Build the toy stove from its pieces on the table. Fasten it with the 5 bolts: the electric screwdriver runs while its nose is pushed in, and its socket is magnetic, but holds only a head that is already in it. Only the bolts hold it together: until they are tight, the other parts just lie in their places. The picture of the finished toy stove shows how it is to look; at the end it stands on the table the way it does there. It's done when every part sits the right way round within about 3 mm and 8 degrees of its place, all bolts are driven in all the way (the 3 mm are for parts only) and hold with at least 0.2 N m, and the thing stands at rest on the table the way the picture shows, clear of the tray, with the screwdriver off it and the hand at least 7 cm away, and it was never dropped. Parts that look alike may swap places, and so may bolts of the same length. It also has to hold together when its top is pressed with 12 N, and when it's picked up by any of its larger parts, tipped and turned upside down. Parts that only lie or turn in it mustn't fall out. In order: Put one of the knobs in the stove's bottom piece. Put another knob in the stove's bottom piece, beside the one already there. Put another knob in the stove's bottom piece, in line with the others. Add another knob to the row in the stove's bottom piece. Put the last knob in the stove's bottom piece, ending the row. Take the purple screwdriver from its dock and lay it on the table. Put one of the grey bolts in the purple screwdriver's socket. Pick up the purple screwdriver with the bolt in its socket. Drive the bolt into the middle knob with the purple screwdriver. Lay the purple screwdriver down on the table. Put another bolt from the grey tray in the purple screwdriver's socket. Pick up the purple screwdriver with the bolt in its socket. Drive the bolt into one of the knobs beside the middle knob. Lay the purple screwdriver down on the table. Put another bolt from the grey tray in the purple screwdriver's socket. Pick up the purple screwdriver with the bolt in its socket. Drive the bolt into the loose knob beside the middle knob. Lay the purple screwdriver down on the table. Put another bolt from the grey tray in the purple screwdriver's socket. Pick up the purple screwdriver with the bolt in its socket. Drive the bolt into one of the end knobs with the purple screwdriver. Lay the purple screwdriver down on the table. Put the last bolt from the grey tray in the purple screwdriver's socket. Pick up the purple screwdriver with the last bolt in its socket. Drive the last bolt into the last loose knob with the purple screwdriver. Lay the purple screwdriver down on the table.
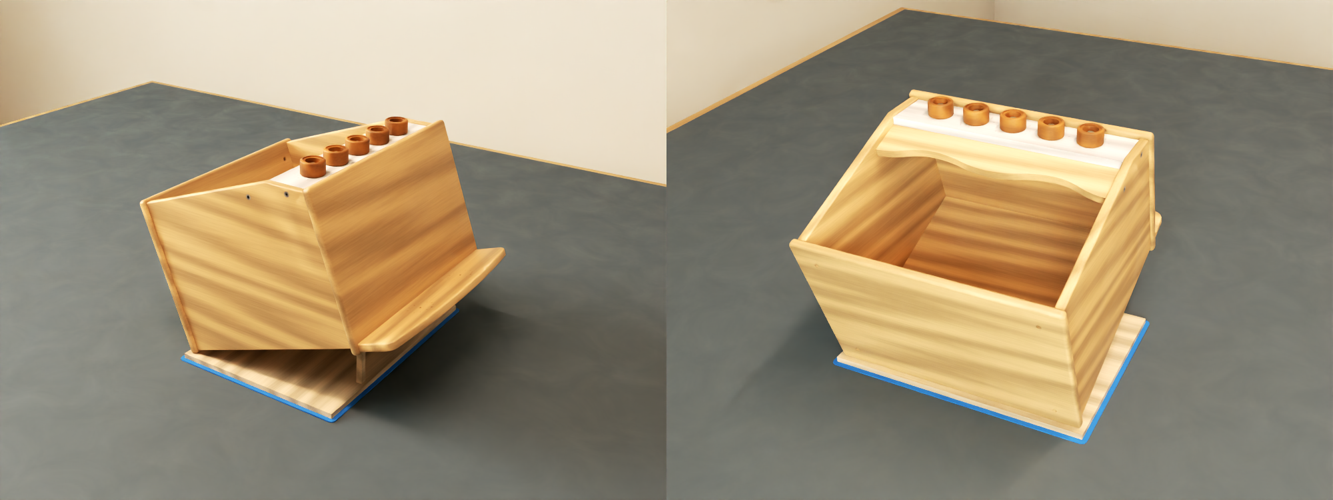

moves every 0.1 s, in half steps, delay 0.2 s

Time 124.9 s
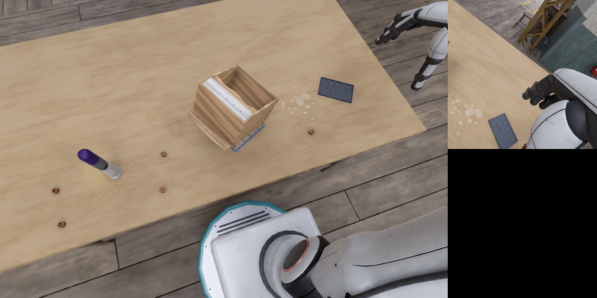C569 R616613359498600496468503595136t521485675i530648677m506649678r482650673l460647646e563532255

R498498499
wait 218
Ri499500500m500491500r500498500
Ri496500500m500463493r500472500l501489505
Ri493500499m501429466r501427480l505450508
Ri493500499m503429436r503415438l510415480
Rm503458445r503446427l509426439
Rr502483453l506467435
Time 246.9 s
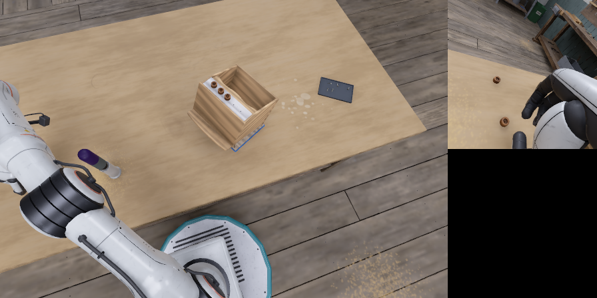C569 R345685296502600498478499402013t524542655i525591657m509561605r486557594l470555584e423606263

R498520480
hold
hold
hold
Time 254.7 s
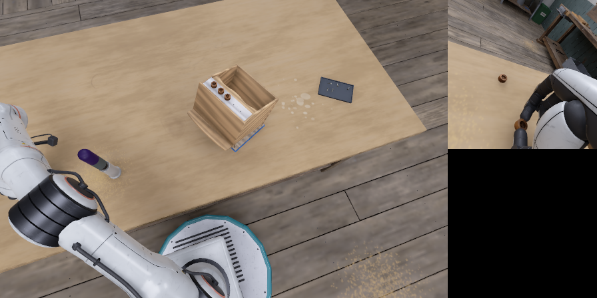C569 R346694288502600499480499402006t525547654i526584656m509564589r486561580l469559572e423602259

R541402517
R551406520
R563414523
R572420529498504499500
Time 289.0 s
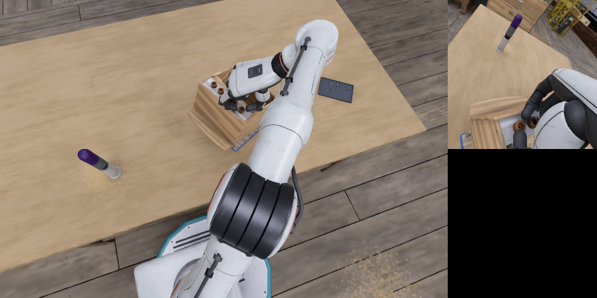C569 R512653345499600498400499501012t525544654i525590657m509564589r485561579l469560572e503575257

Rm500498511r500497510l502496508
Rm500500508
Rm500501505r500500503l500500502
R499498497m500501503r500500503l500500503
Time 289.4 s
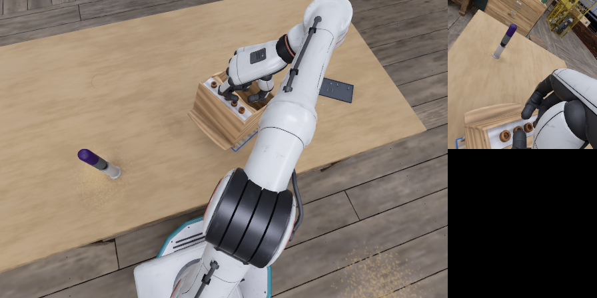C569 R512640345499600499400499501010t525544654i525590657m509561599r485559587l469557579e503574255

hold
Ri500501501
Rt500494508i499509510m499499509r500499503
Rt499479519i498528520m498511539r500497522l502497511
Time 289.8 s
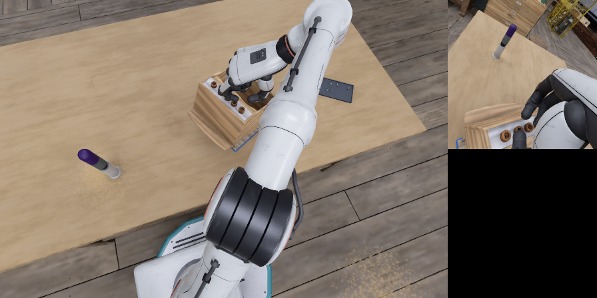C569 R512641345499600498400499501011t525544655i525590657m509562604r486558592l469556583e503574256

Rt498455521i502546519m496548565r497523563l501504544
Rt499451512i505544508m498581558r494563574l495542567
Rt498465501m499571529r497583550l485581550
Ri504510498m500534506r500560515l490579516
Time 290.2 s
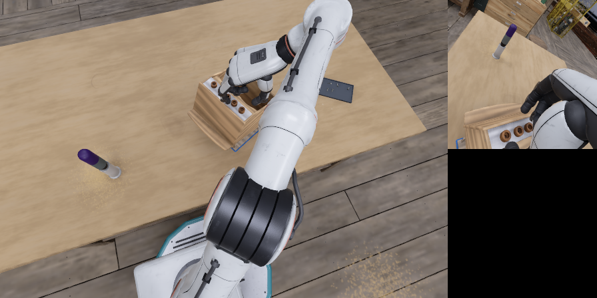C569 R512641345499600498400499501057t524520674i524622678m507575649r485556624l474553602e503574256

Rt498495498m500513499r502527499l498546492
Rr500515498l502516493
Rr500510499l502508495
Rt500499500l500507496
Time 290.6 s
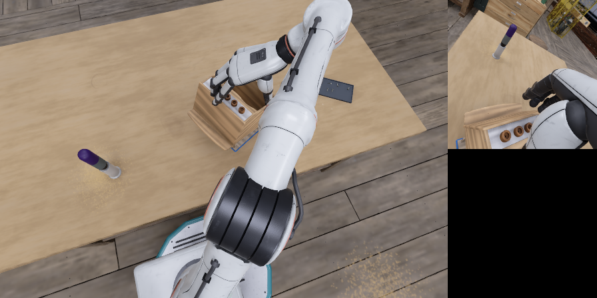C569 R512641345499600498400499501136t522485676i530648677m506645679r482640674l459639650e503574256

hold
hold
hold
hold
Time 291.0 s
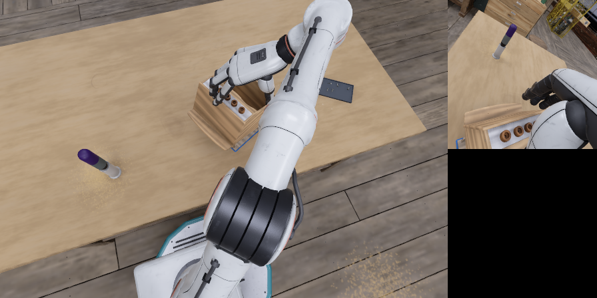C569 R512641345499600498400499501136t521484675i530647677m506649678r482650673l461644648e503574256

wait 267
R495490497502500501500t500510501i500495500m500495500r500495500l500495503
R486474491503498502500t500516501i500489500m500489500r500490500l500490505
R473464483508494505500t500516501i500490500m500488500r500489500l500489505
R456466472516486512500t500513500i500494498m500488500r500489500l500489504
R439476462523480519500t500513500i500493499m500488500r500489500l500490503
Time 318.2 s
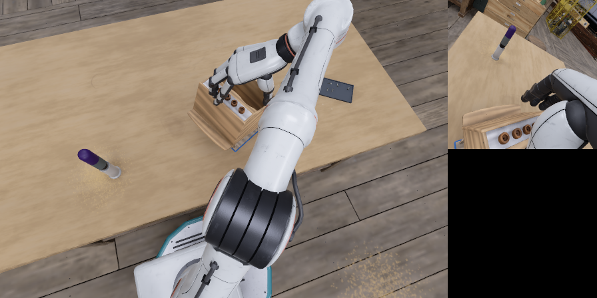C569 R511638344498600499400498501126t522494676i530640680m506643678r482644673l461638651e502573255

R425488450530474524500t500514500i500489500m500488500r500489500l500491501
R415498447537470528500t500506500i500487500m500488500r500489500l500494500
R414506448537468531500t500504500i500487500m500488500r500489500l500495500
R414512448536468532500t500503500i500495500m500495500r500490500
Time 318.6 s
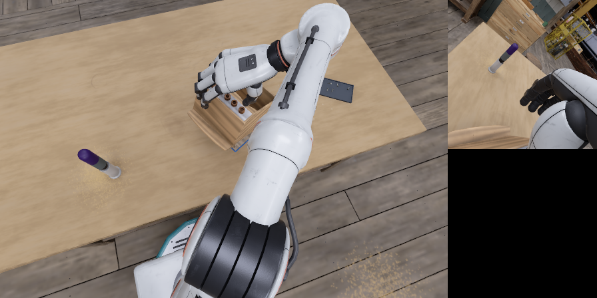C569 R499634337485598515402487485094t522512676i530628678m506627678r482629673l461624655e497567243

R413516450536468532500i500496500m500496500r500495500
R412522449537466531500m500499500r500497500
R414526453537466531500t500508500i500494500m500497500
R413530455537466531500t501515499i500491500m500495500
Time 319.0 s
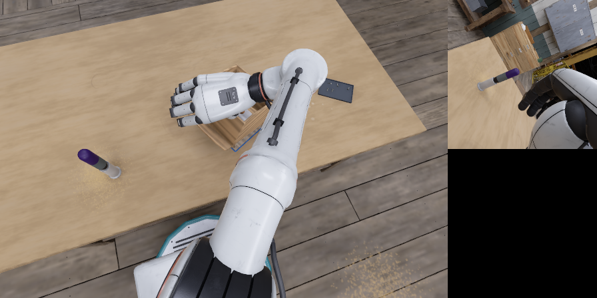C569 R480636326459584535413475458079t522517676i530617678m506617678r483617673l461619655e492562233

R412532456536468530500t500499500i500501500m500499500
R413536457536468530500i500504500
R418538458536468530500
R417540459534468529500i500501500
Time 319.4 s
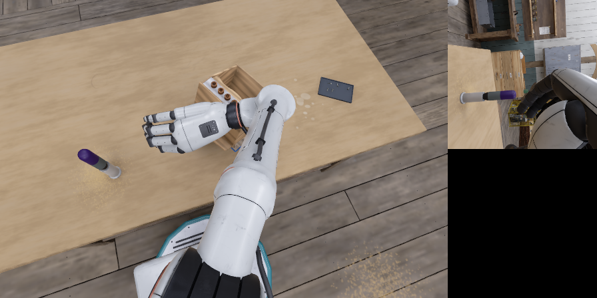C569 R460642316434561544432475432063t522527676i530610678m506613678r483616673l461619655e489562232

R414544460534468529500
R413546462533470526500
R414550467532472525500
R418554469528474523500
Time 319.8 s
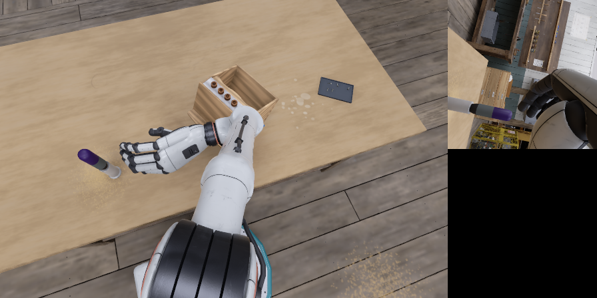C569 R444649309416537540451482414075t521518676i530615678m506614678r483616673l461619655e489564241

R423558473523478519500
R433556479518484513500
R449552487510492506500
R468540494504496500500
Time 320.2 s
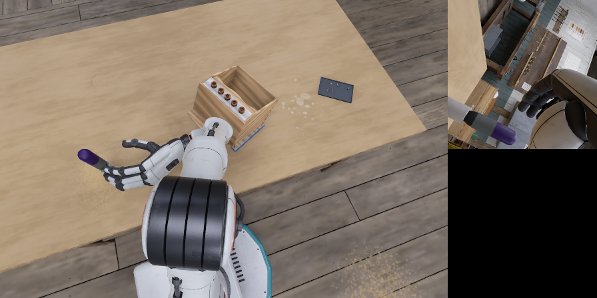C569 R423661301404510526473497404075t521518677i530615678m506614678r483616673l461619655e484571255

R488520497
R498504499
hold
R501500498500500500500
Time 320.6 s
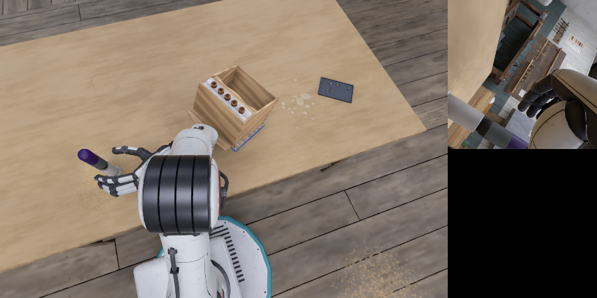C569 R416669300403505522478501403075t521518677i530615678m506614678r483616673l461619655e481576263

hold
hold
hold
hold
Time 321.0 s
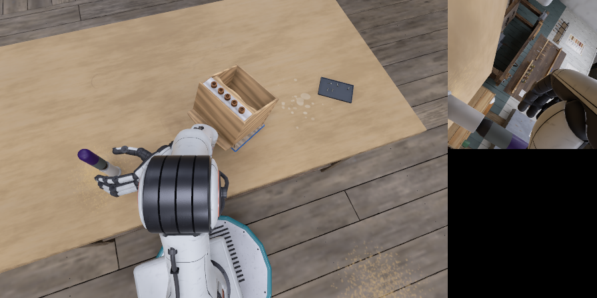C569 R416670300403505523478501403075t521518677i530615678m506614678r483616673l461619655e481576263

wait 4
R491502504t500505500i500495500m500495500r500495500l500495500
R469510511l500490500
R452512517t500505500i500495500m500495500r500495500l500496500
R448508515t500504500i500495500m500495500r500495500l500496500
R459502509t500504500i500495500r500495500
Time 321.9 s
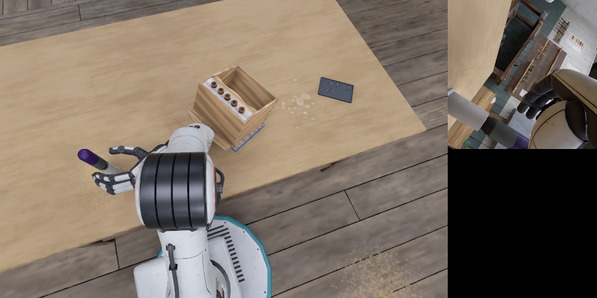C569 R411671301403505522478501403067t522522677i530610678m506610678r483611673l461611655e479577264

R470500507t500504500
R481498504t500502500i500499500
Rt500507499i500496499m500498499
Rt500511498i500494499m500496499
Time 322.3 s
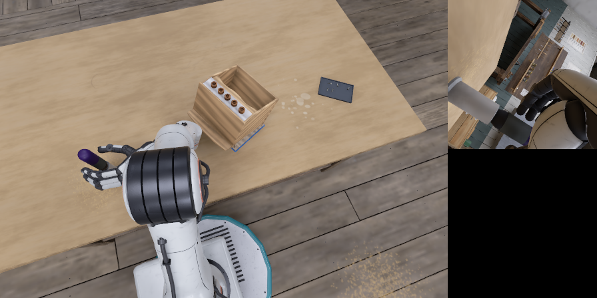C569 R402672304403506522478501403057t522527677i530605678m506606678r483606673l461609655e475579266

Rt500512498i500493499m500495499r500493500l500493500
Rt501516497i500491499m500494500r500492500l500492500
Rt502520495i500488498m500492499r500493500l500492500
Rt502518495i500490498r500496500
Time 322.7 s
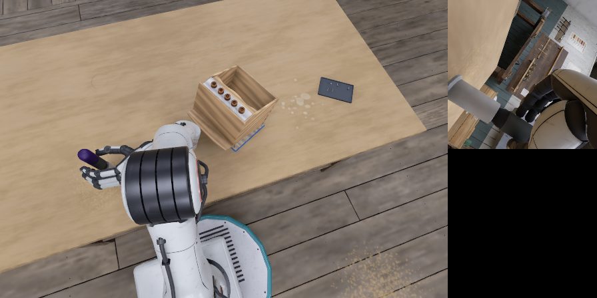C569 R402672304403506523477501403040t522538675i530598677m506601677r483602673l461605655e474579266

Rt502518496i500488498m500493499r500495499l500495500
Rt502518495i499488497r500495498l500496500
Rt502519495i499487497m500493499l500496500
Rt502521494i499487497r500496499l500497500
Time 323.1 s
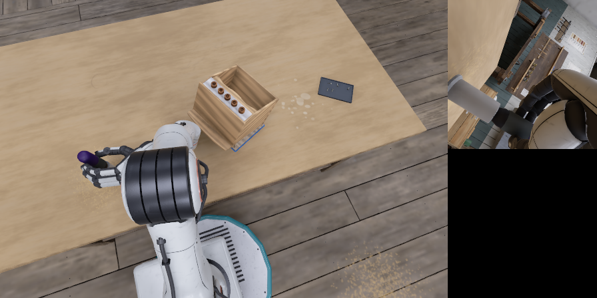C569 R402672304403505523478501403031t522543674i530594677m506596677r482597673l461598655e474579266

Rr500497500
Rt502522494i500487497
R499498497
R499490497m500494498r500496499
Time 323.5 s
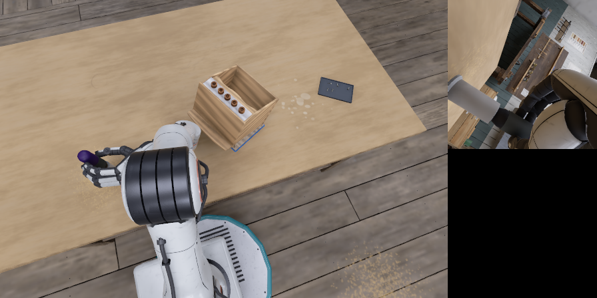C569 R402672304403506523477501403031t522542675i529594677m505595677r482596673l460594655e474579266

R499480497
R501464498
R501450498
R501430498t499522493i499486496
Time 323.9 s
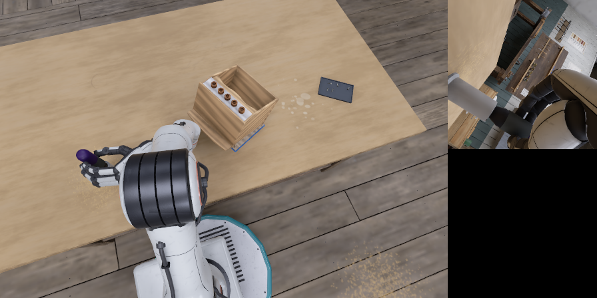C569 R402669304403506523477501403030t523543675i530594677m505595677r482595673l460594655e474578265

R501412498
R503404499
R502408501
R502442501m501494498
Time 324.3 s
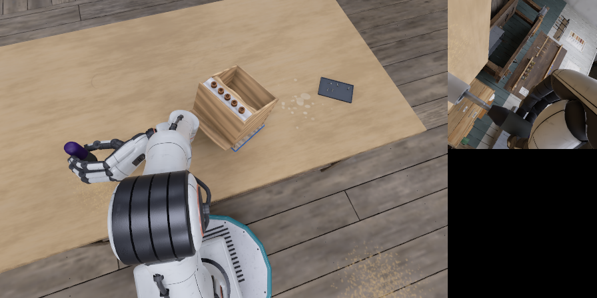C569 R402654303403507523477501403030t524543675i529594678m505595677r482595673l460594655e476571255

R501480498t498521493
hold
R501498498
hold
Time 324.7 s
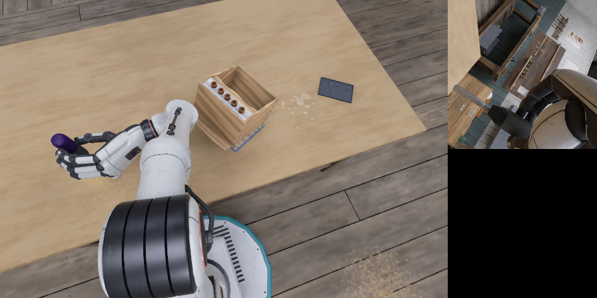C569 R402644304403506523477501403030t523543675i529594678m506595677r482595673l460594655e477567247

hold
hold
Rt497521493
Ri500485496
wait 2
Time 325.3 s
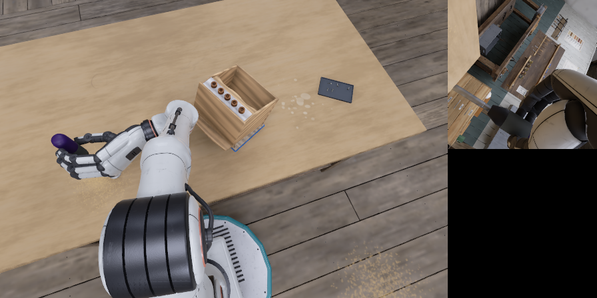C569 R402644304403506523478501403030t523543675i529594678m506595677r482595673l460594655e477567248

Rr501498500
hold
hold
Rr500497499
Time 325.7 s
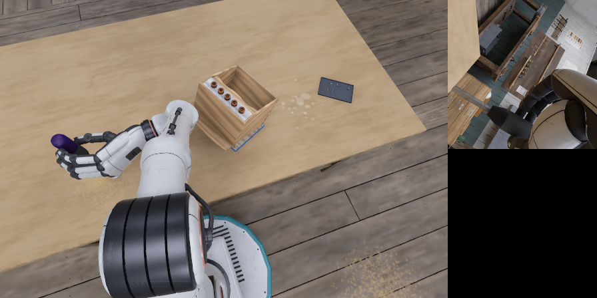C569 R402644304403505523478501403030t523543675i530594678m506595677r482595673l460594655e477567248

Ri499486496
hold
hold
hold
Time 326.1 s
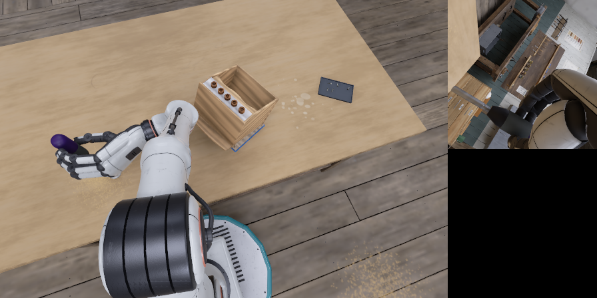C569 R402644304403506523478501403030t523543675i530594678m506595677r482595673l460594655e477567248

hold
hold
hold
hold
Rt497522493
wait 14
Ri500485496
Rr500498500
hold
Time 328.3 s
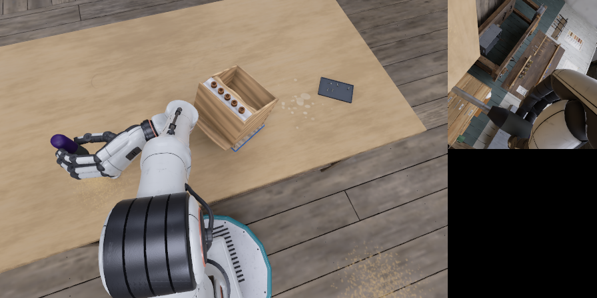C569 R402644304403506523478501403030t522543675i529594678m506595677r482596673l460594655e477567248

hold
Rr501496499
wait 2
Rr500497499
hold
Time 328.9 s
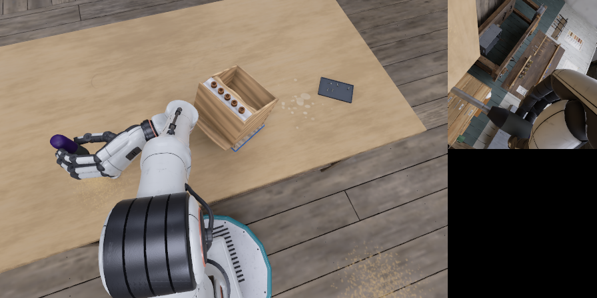C569 R402644304403506523478501403030t522543675i530594678m506595677r483596673l460594655e477567248

R507490493
R512480484
R521464473
R530452464
R538440455
R543434451
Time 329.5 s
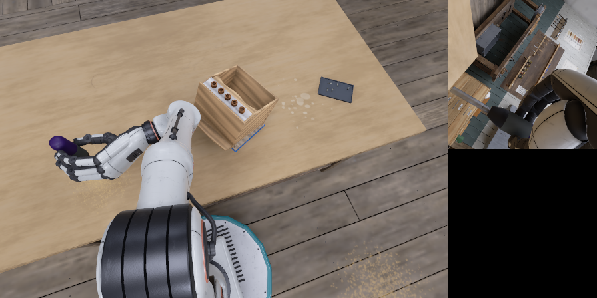C569 R404640301403506523477501403030t522543675i530594678m506595677r483596673l460594655e478565243

R544432449
R541436453
R527456468
R510480488
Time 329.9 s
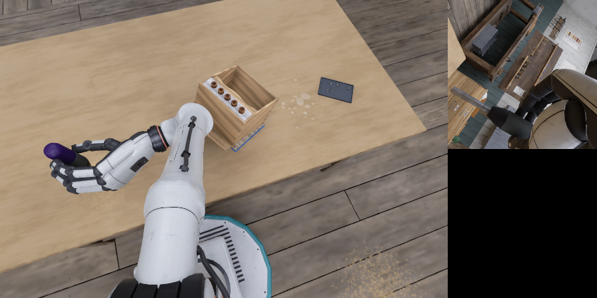C569 R412629292403506523477501403030t522543675i530594678m506595677r483596673l460594655e481560225

hold
R499500502
hold
hold
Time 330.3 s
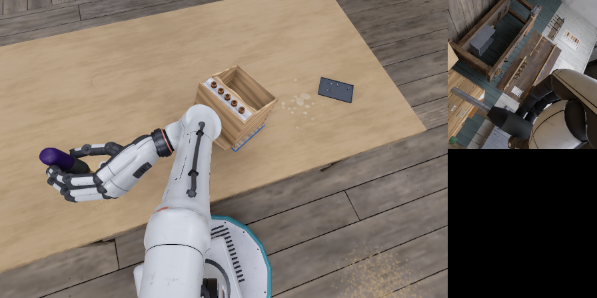C569 R417621287403506523477501403030t522543675i530594678m506595677r483596673l460594655e481559218

B500497500
B500492500
B500486500
B500480500
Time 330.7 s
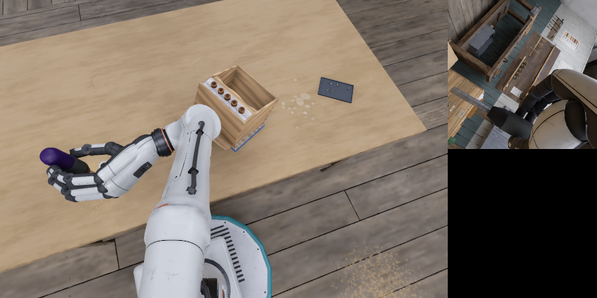C569 R417622287403506523477501403030t522543675i530594678m506595677r483596673l460594655e482559219

B500474500
B500468500
Rr500498500 B500464500
B500459500
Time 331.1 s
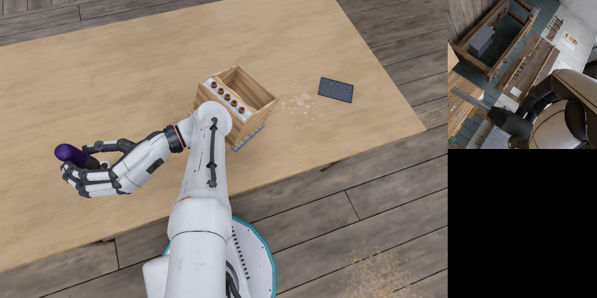C569 R425622289403506523477501403030t522543675i530594678m506595677r483596673l460594655e490559222

Rr500497500 B500454500
Rt499522493 B500449501
Rr500496499 B500445501
B500441500
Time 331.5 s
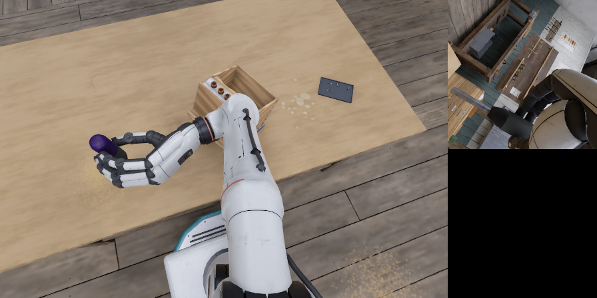C569 R441622295403506523477501403030t521543675i530594678m506595677r483597674l460594655e506559227

B500438500
B500436500
B500431500
B500429500
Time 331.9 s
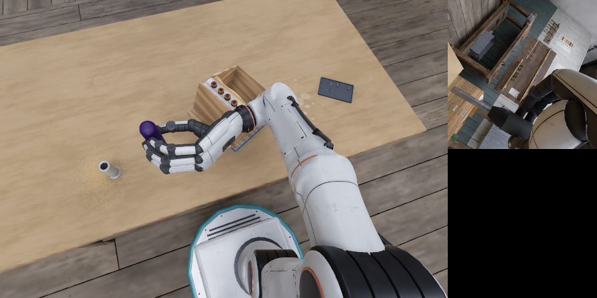C569 R465622303403505522478501403030t522543675i530594678m506595677r482596674l460594655e530559235

B500427501
B500429500
B500426500
B500426500
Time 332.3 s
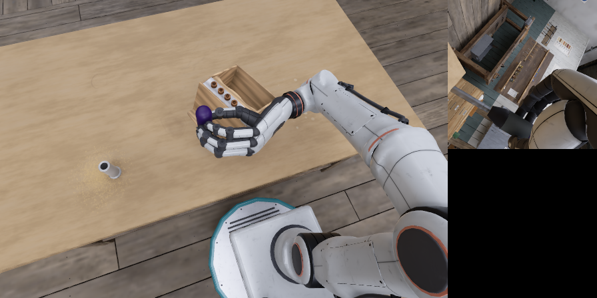C569 R494621313403505522478501403030t522543675i530594678m506595677r482596674l460594655e559559245

B500426501
B500426501
B500428500
B500430500
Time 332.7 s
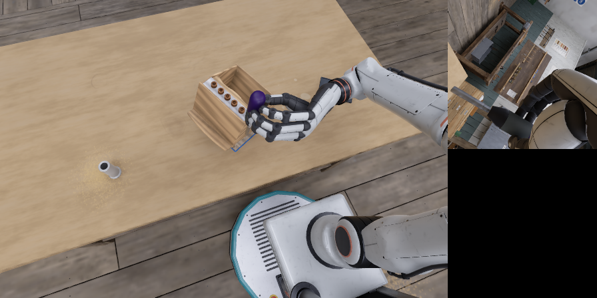C569 R525622323403505522478501403030t522543675i530594678m506595677r482596674l460594655e590559255

B500432500
B500435500
B500437500
B500440500
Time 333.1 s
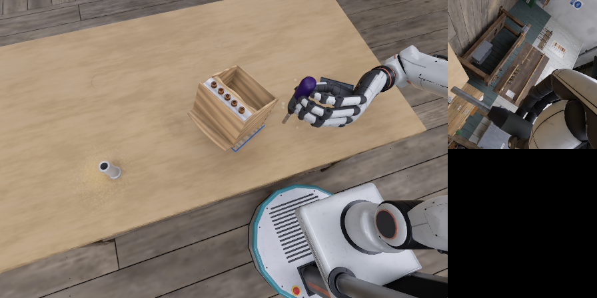C569 R550621331403505522478501402030t522543675i530594678m506595677r482596674l460594655e618559265

B500445500
B500449501
B500453501
B500458500
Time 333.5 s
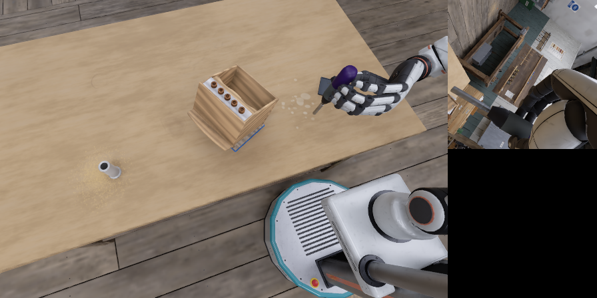C569 R576621340403505522478501402030t522543675i530594678m506595677r482596673l460594655e643559273

B500462500
B500468500
Rt499522493 B500473500
B500479500
